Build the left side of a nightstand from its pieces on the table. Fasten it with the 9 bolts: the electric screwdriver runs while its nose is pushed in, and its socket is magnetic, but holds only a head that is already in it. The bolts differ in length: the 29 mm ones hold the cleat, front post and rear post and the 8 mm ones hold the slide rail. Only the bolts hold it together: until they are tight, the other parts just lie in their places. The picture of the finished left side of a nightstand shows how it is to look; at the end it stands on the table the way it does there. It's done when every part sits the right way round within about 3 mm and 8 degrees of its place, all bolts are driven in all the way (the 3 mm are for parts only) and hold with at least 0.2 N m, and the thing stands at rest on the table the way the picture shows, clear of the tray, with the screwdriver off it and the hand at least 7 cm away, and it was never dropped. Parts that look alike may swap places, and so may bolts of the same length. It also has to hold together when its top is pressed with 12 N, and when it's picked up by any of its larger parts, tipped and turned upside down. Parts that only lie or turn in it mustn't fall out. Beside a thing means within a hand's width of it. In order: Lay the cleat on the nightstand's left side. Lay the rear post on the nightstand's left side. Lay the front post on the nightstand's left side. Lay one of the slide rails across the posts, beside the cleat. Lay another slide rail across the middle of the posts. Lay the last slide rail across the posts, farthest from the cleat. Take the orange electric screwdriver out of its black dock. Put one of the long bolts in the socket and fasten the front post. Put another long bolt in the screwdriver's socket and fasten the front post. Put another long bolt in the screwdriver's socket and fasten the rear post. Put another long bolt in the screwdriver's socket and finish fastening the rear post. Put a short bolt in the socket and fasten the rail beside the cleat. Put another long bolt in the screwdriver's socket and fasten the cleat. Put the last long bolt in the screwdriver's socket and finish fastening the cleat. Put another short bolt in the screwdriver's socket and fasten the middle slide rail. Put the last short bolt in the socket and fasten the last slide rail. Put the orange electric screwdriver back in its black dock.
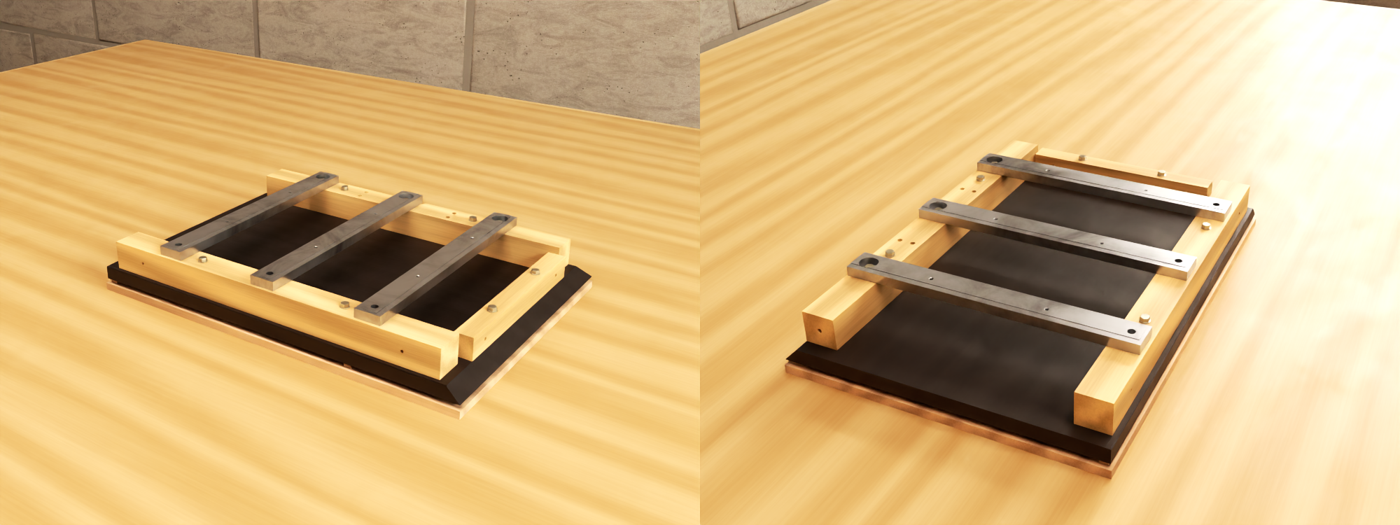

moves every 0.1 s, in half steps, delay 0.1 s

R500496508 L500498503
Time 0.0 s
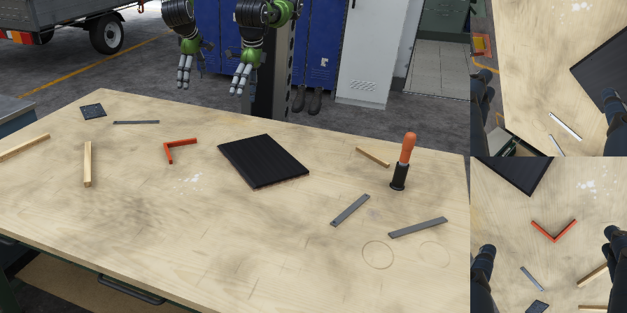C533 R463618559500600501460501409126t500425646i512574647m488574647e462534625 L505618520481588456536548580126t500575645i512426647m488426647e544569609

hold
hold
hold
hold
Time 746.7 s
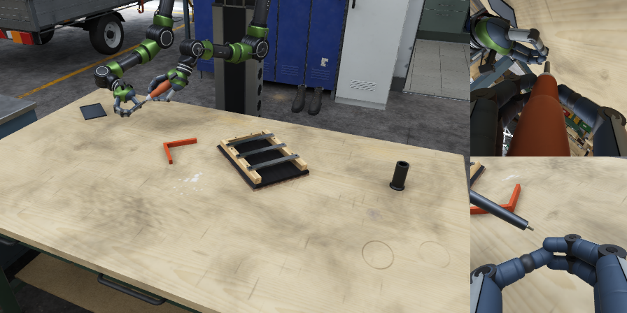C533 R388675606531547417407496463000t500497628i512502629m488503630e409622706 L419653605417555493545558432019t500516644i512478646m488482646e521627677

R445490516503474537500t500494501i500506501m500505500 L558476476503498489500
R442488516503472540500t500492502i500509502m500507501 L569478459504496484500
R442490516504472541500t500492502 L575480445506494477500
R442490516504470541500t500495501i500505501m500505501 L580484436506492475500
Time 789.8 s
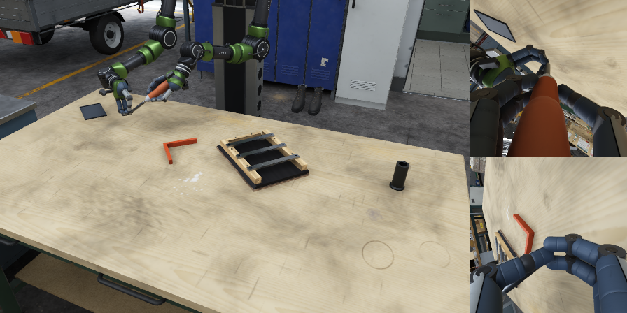C533 R391672602540562432453577542000t500497629i512504631m488503630e413624710 L417655605418557495534542416019t500517644i512480646m488481646e521627678

R490498524
R492498525
R492498525i500499499m500501500
R493498524
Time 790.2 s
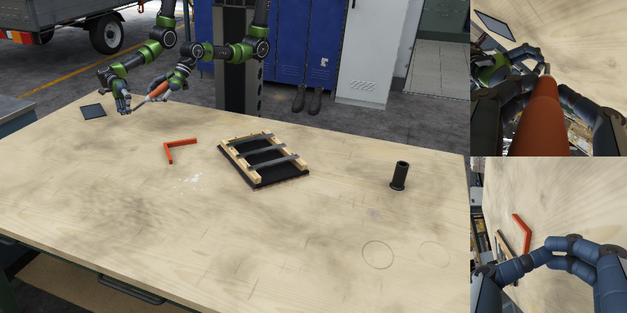C533 R389672606540562432453577542000t500495630i512505631m488503631e414624712 L417655605418557495534542416019t500517644i512480646m488481646e521627678

Rt500500499
hold
Rt500501499m500499499
hold
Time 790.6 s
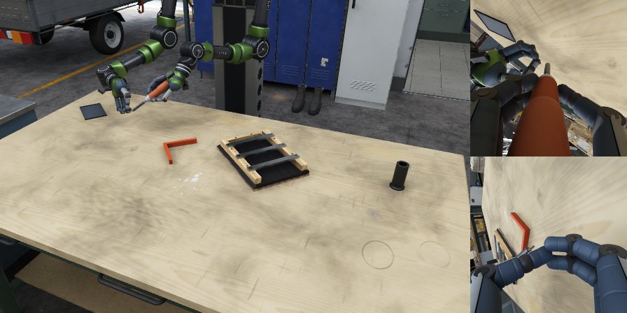C533 R388672608540562432453577542000t500496629i512504631m488503630e414625713 L417655605418557495534542416019t500517644i512480646m488481646e521627678

Ri500499499
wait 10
L504494501
L510492501
L520484500
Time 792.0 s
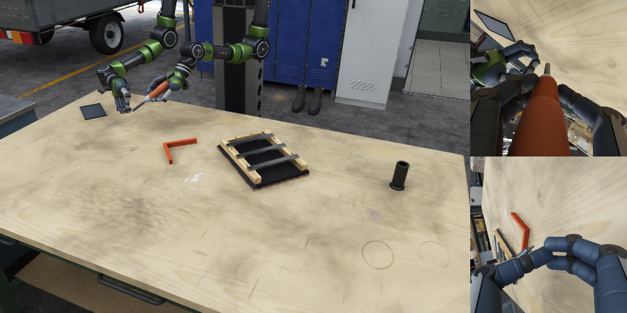C533 R388672608540562432453577542000t500496629i512504630m488503630e414625713 L417654605418557495534542416019t500517644i512480646m488481646e522627678

L534480497500500497500
L549474487500502494500
L564474470499504490500
R501498501 L573476452499506484500
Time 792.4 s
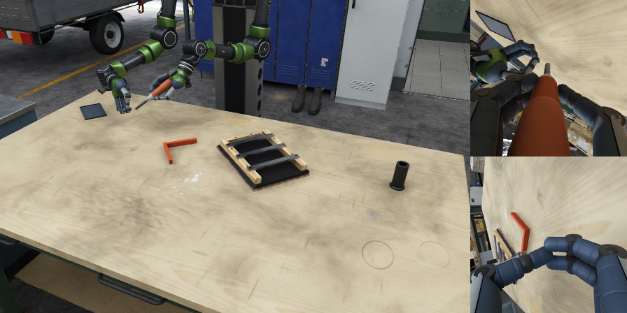C533 R388672608540562432453577542000t500496629i512504630m488503630e414625713 L422652603419559495535541416019t500517644i512480646m488481646e523628679

L582482432497506477500
L586482419497508475500
L587484412497508472500
L589486411497510472500
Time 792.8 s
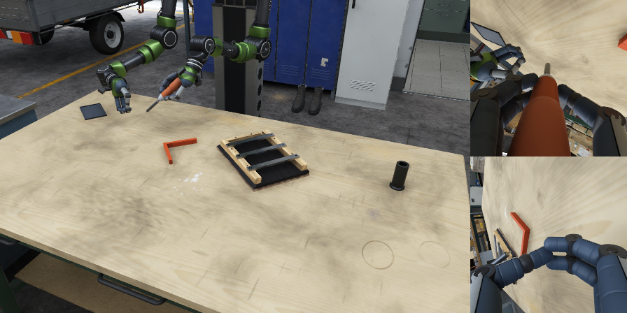C533 R388672608540562432453577542000t500496629i512504630m488503630e414625713 L435649593426568497536536414019t500517644i512480646m488481646e522627673

L589486411497510472500
L592486411496510470500
L590486409496508470500
L590486409496508470500
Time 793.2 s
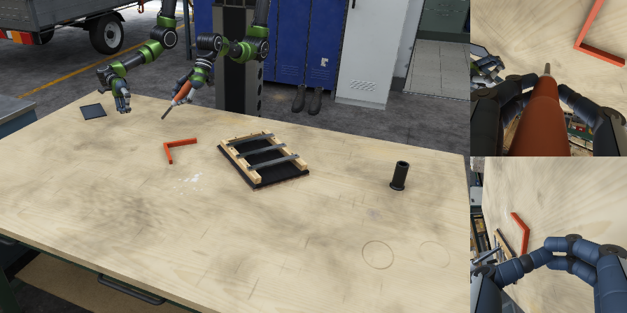C533 R388672608540562432453577542000t500496629i512504630m488503630e414625713 L449648578438578500536529411019t500517644i512480646m488481646e520624663

L589484408496508470500
L589484411497510472500
L590484409497510472500
L592486411496510470500
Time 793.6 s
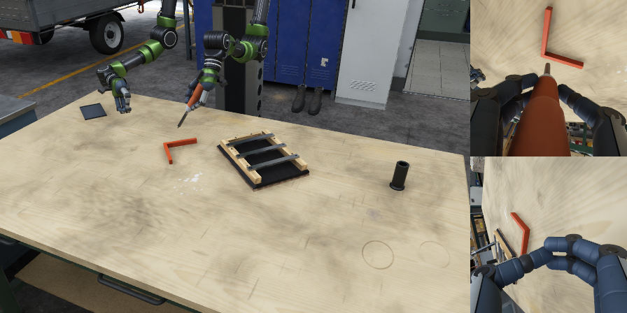C533 R388672608540562432453577542000t500496629i512504630m488503630e414625713 L463646563451587502535522409019t500517644i512480646m488481646e518620652

L590486409496508470500
L590486409496508470500
L590486409496508470500
L590486409496510470500
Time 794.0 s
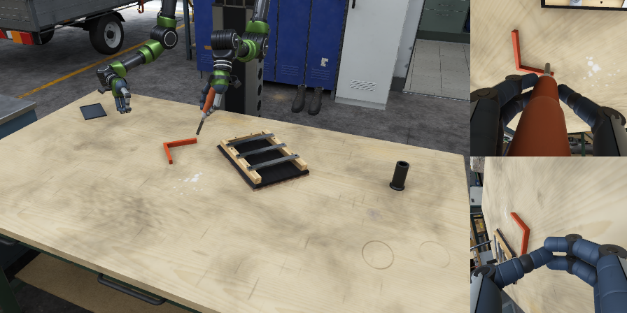C533 R388672608540562432453577542000t500496629i512504630m488503630e414625713 L478645548466594502533514407019t500517644i512480646m488481646e518614641

L587486409494510472500
L587486409494510472500
L587486409494508472500
L587486412496508470500
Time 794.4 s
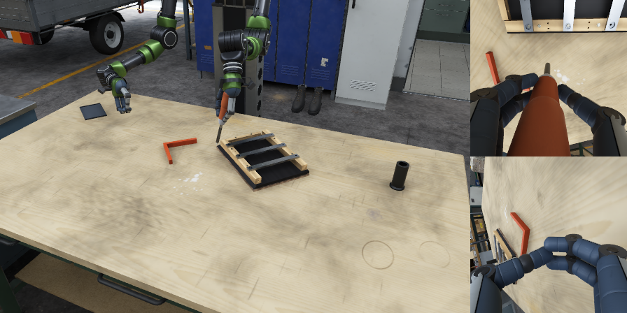C533 R388672608540562432453577542000t500496629i512504630m488503630e414625713 L492643533481598502530508405019t500517644i512480646m488481646e519606630

L583490416496508473500
L573498426496508476500
L559508443497506480500
L542520460497504486500
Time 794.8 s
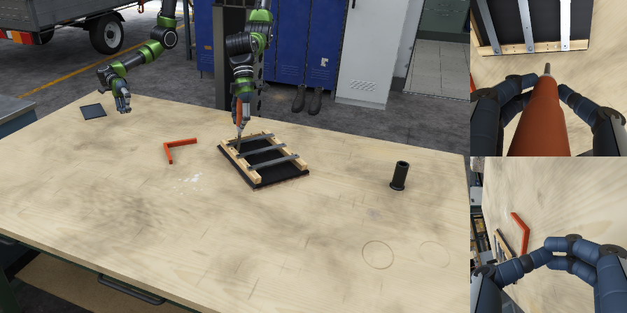C533 R388672608540562432453577542000t500496629i512504630m488503630e414625713 L505643520495600501526502404019t500517644i512480646m488481646e521597620

L523530477
L511534491
L501528499
L500520503
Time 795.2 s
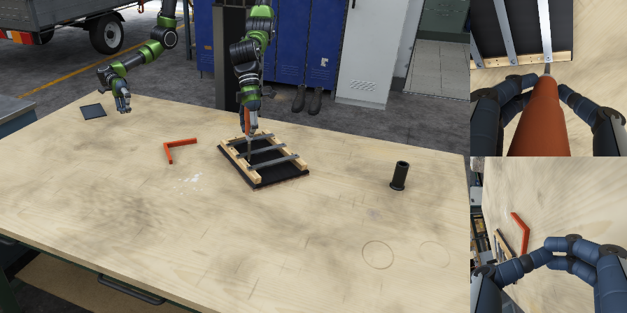C533 R388672608540562432453577542000t500496629i512504630m488503630e414625713 L509648516500600500525500403019t500517644i512480646m488481646e521595618

hold
hold
hold
hold
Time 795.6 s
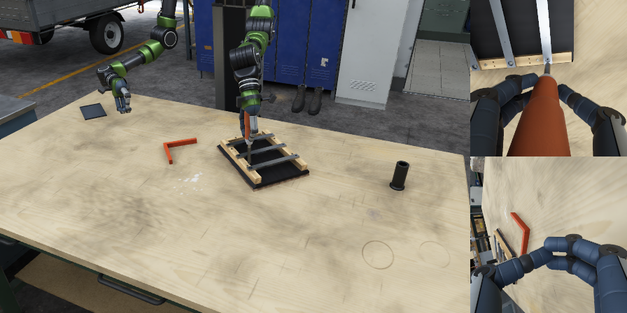C533 R388672608540562432453577542000t500496629i512504630m488503630e414625713 L509650516500600500525500403019t500517644i512480646m488481646e521595618

hold
hold
hold
hold
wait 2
